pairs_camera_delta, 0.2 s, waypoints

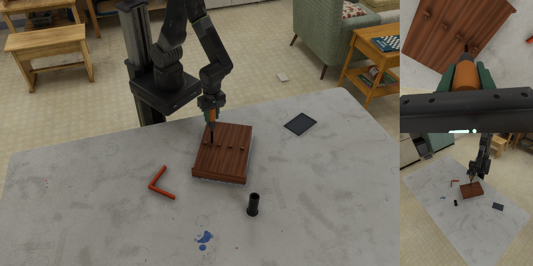R 51 -66 1388, 3 70 71, -89 35 -30, 37. Base. Camera 1172, -3 -70 -71

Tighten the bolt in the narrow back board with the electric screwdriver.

position x=+0 y=+4 z=+4 rotation rx=-0.1 ry=-0.2 rz=-0.1 grip=-37 | base forward=+0 left=+0 turn_left=+0.0
